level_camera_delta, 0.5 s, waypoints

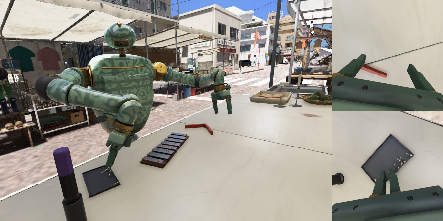R -214 318 536, -40 90 -16, -2 16 99, 10. L 309 271 941, 12 98 -17, 39 -20 -90, 105. Base. Camera 374, -1 25 97, 100 5 0

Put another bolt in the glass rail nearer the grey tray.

R495499499511559479505 L500500500 B500500500
